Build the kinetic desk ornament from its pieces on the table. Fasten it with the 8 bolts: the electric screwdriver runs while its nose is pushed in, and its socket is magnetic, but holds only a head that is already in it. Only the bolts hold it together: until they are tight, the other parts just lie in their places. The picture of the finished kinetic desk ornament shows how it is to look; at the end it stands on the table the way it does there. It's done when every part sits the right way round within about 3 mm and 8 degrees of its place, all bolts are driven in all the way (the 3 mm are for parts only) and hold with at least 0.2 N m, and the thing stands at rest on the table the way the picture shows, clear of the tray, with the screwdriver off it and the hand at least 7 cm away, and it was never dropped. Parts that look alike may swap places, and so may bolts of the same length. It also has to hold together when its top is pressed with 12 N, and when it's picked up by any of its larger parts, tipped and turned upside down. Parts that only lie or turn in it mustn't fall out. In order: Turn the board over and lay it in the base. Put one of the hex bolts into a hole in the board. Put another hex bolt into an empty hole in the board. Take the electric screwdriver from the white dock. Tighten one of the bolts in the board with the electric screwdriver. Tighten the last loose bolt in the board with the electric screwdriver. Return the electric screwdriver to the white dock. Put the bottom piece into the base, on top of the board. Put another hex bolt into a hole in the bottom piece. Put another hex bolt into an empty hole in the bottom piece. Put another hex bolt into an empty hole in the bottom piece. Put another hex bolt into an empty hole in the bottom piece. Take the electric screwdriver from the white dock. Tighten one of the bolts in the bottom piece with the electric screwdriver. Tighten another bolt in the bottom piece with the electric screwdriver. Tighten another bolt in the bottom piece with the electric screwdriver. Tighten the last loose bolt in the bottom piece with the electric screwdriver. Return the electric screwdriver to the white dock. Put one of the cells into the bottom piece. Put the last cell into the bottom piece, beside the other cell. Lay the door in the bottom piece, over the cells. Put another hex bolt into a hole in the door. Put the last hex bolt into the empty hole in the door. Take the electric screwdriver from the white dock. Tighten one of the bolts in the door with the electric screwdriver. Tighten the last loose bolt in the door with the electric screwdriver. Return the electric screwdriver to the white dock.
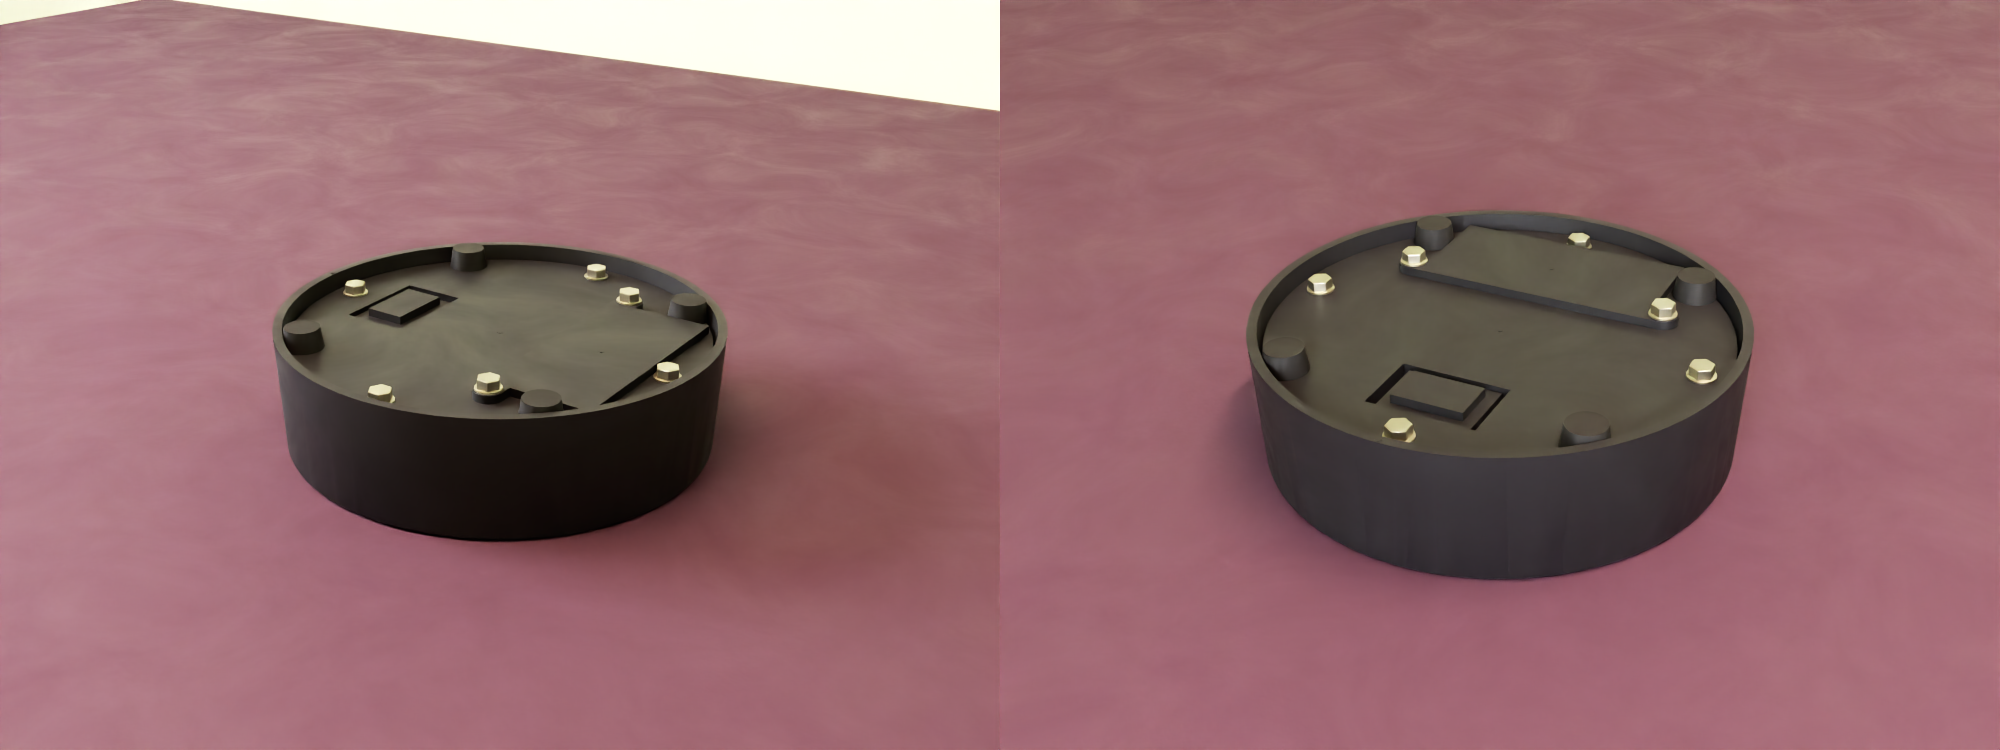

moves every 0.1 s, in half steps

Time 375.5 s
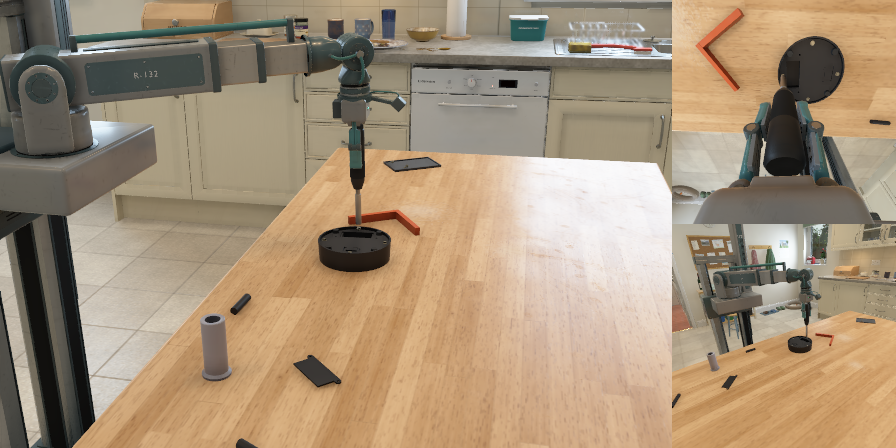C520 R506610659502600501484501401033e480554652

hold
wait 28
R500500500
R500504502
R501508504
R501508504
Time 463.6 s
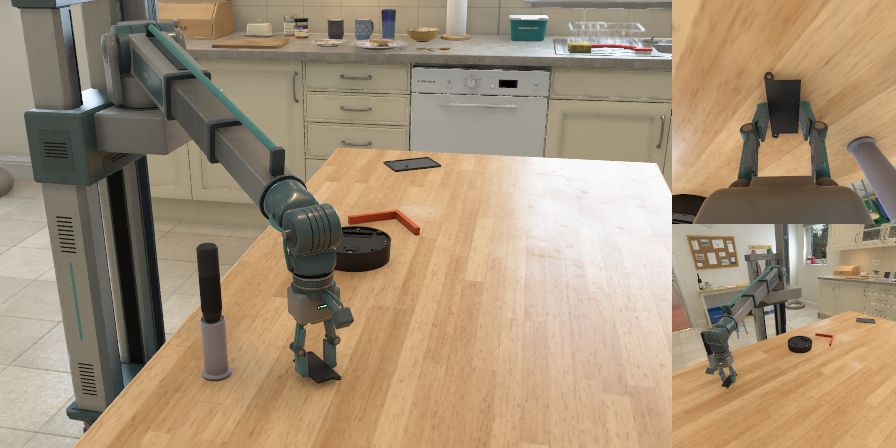C520 R485655527500600500415500448039e474595549

R500458500
R500460500
hold
hold
hold
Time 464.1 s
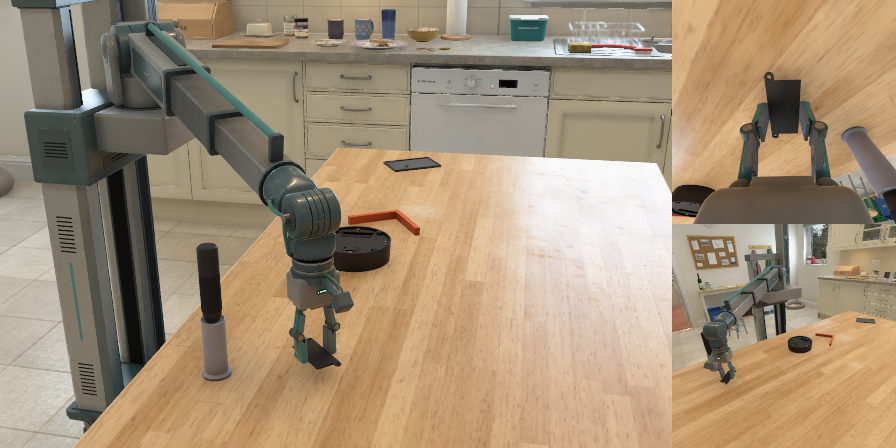C520 R485650527500600500415500448039e474589549

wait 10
R500494502500502500500
R501476508500504500500
R504454522500512502500
R510438555500528502500
R517432590502546502500
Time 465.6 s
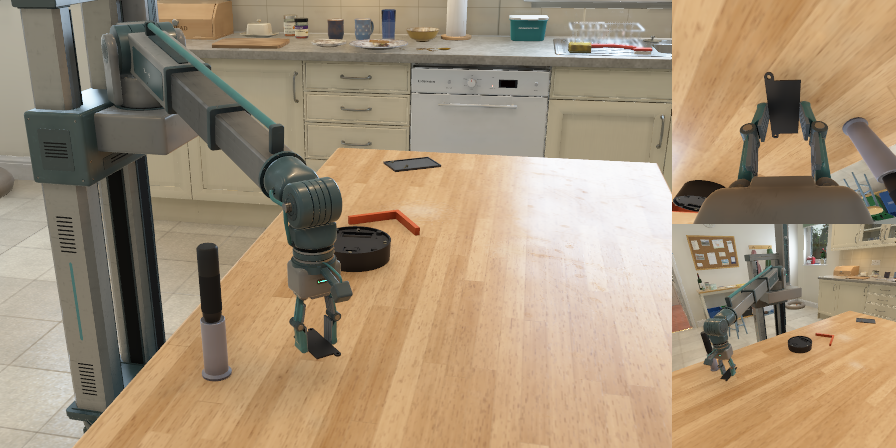C520 R486645530499600500412499452039e474585551

R520444622502562502500
R522460640502572502500
R523476650502576502500
R522486653502578502500
R520492655505580503500
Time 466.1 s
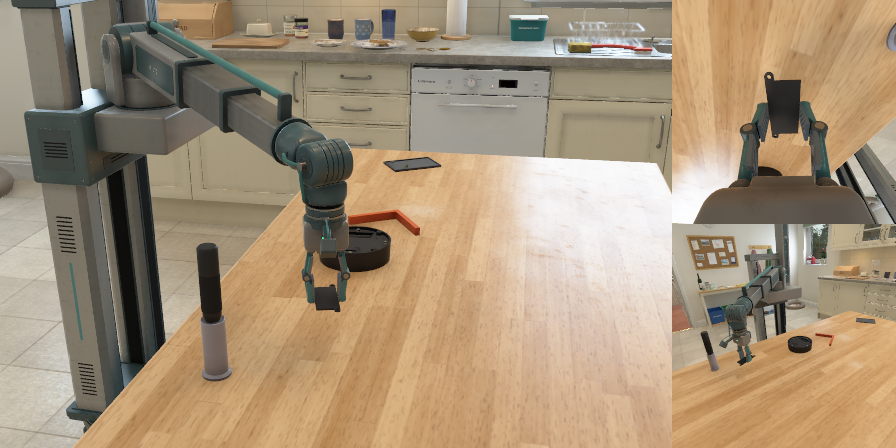C520 R490637555499600501400499494039e477578575

R520496655505582503500
R523498656503582504500
R523500656503582504500
R523500656503582504500
R521500657503582504500
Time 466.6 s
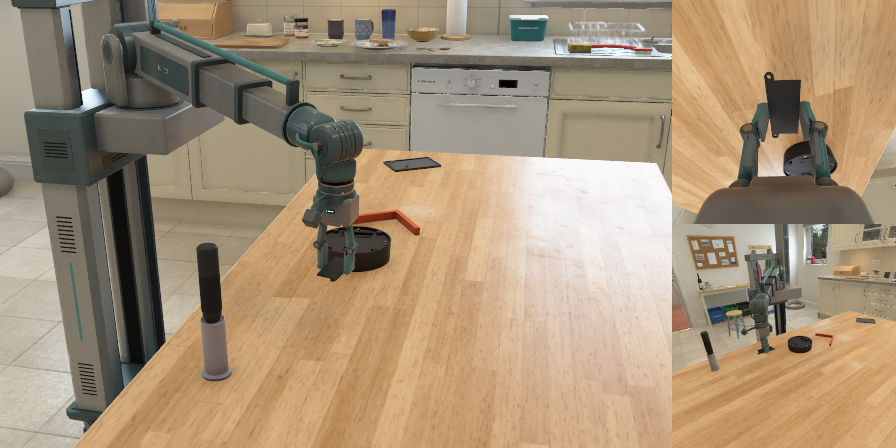C520 R494636584498600504411496546039e480577601

R523498658503580506500
R521498661501580506500
R523500660501580506500
R523502660501582506500
R525502660501582506500
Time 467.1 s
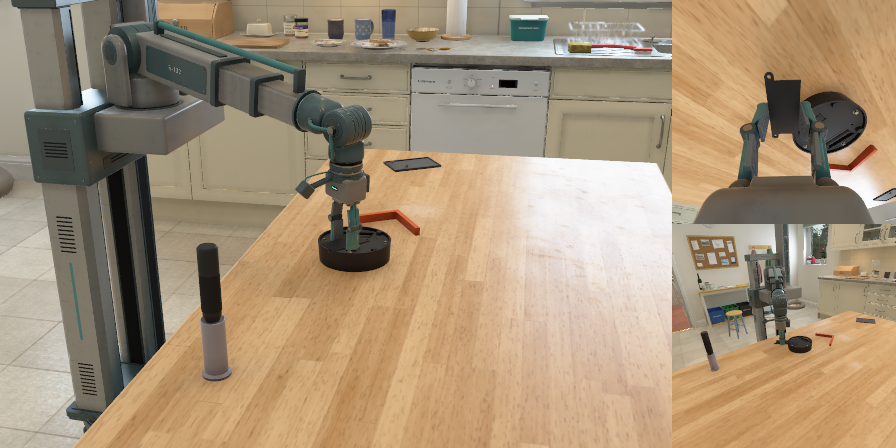C520 R499636614497600506446494584039e482577628

R525500660501582506500
R525502660501582506500
R525506656501578506500
R522520644501572506500
R519532625503562506500
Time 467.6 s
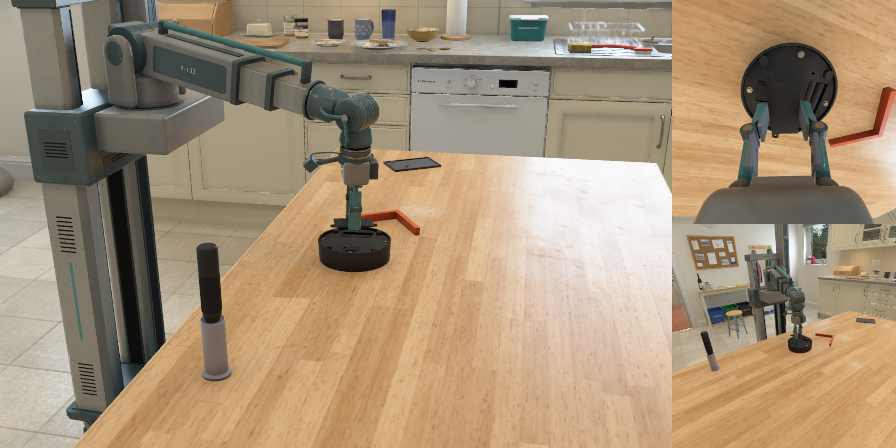C520 R504637644496600507495493600039e485577653

R512542587503546504500
R507544552
R504538522
R501530508
R502518502500502500500
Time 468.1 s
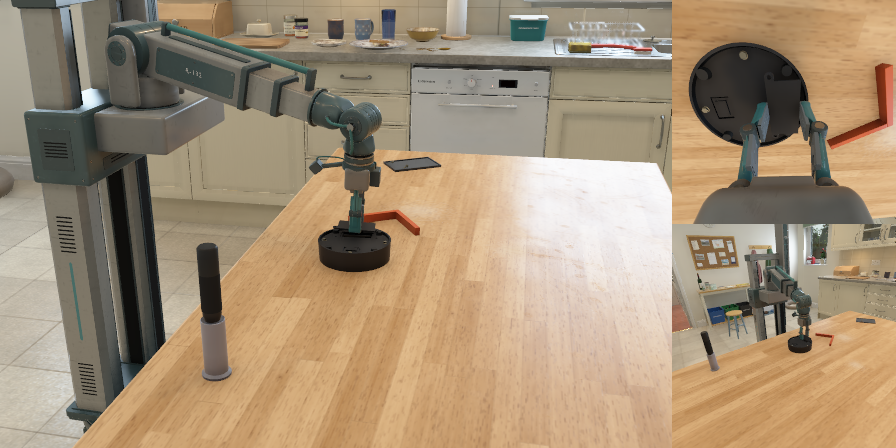C520 R506645655496600509515491599039e486583662

R500510500
hold
hold
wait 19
R500502498
R500506498
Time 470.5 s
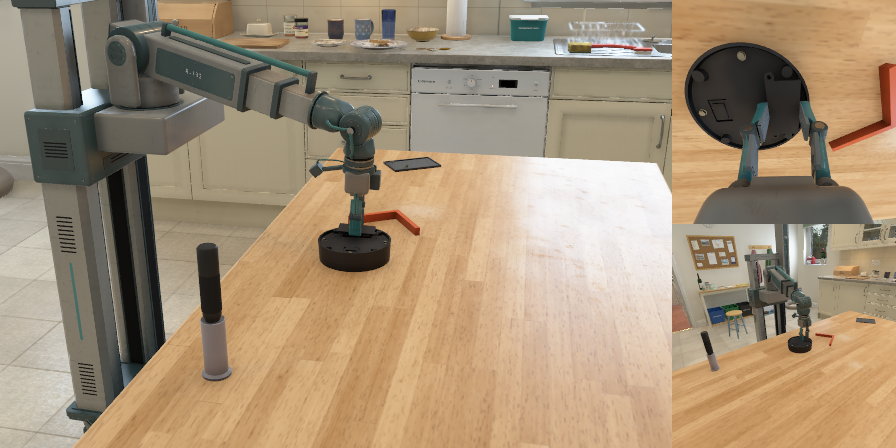C520 R506646655496600509515492598039e486584662

R500510498
R500510498
R502508498
R501506496
R503504495
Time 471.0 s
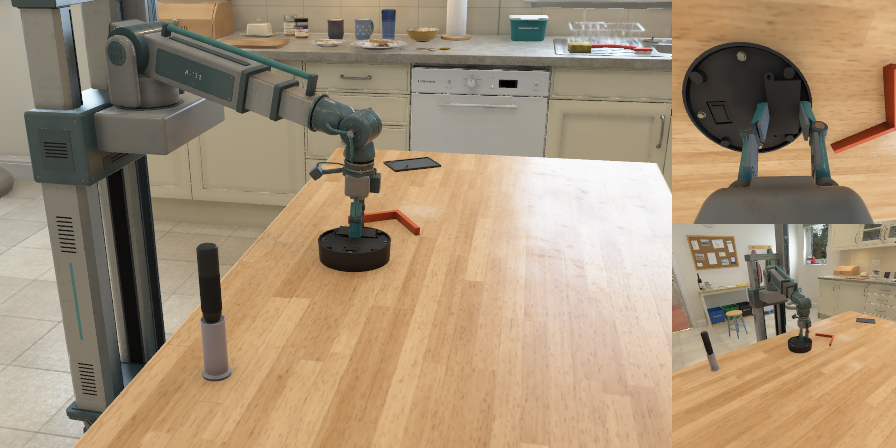C520 R506648655496600509515492598039e486586661

hold
R502502498500500498500
R500502498499500494500
R500502498499500492500
R498502500498500490500
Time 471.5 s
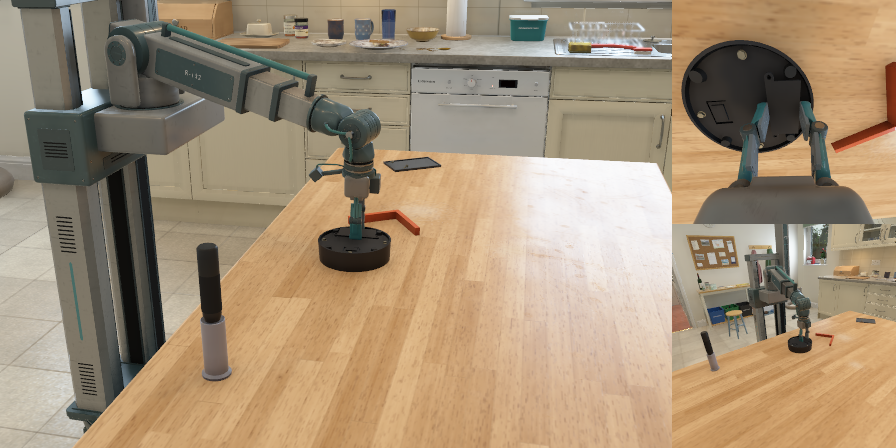C520 R506648654498600509515491598039e485586661

hold
R500502500
hold
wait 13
R500502500500500500515
R500502500500500500504
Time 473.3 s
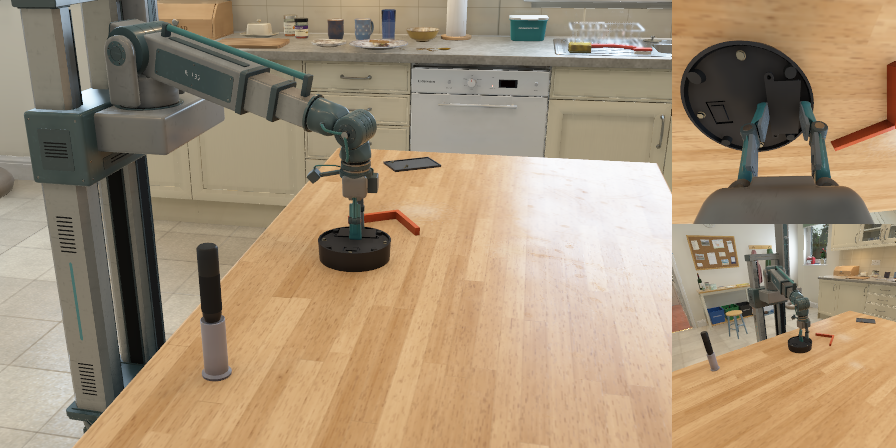C520 R506648654501600508515492598039e484586661

hold
R500502500
hold
hold
hold
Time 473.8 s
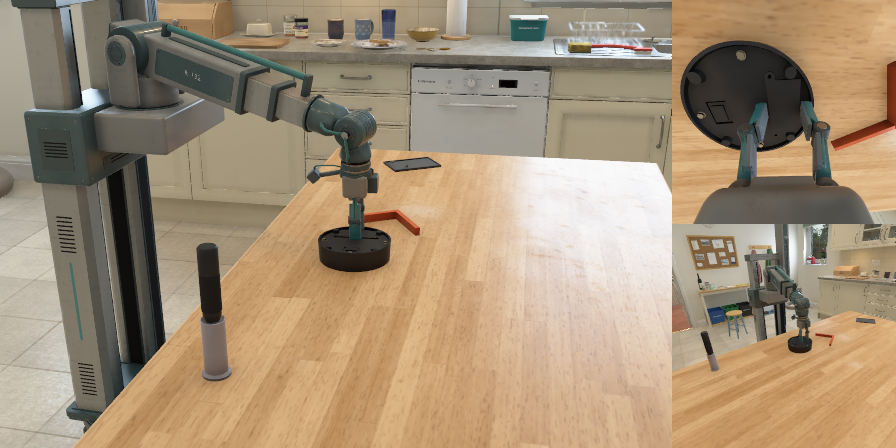C520 R506648654501600508515492598043e484586661

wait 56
R500500500
R500482498
R500460500500498500503
R506442523498480500503
R512438557496456499495
R520452590494432499500
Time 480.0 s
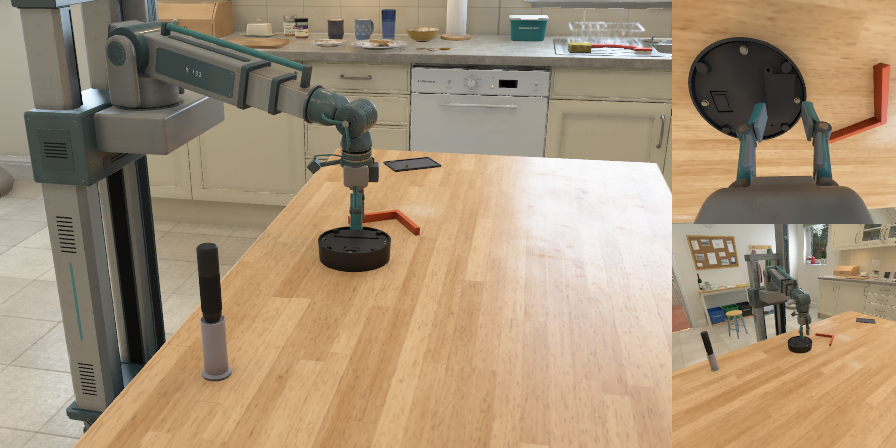C520 R507641657501600508508492599041e484580664

R524470611494414501494
R529486623494406501500
R530494629494402503497
R532498632496400503500
R535500634497400505497
